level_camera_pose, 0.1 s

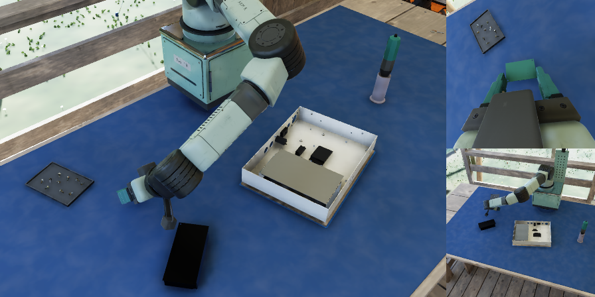R -202 768 689, -52 73 45, 77 16 62, 65. Camera 830, 0 68 74, 100 0 0
R449692422448573545577516562065

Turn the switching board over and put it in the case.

R455688423441575531568525569056
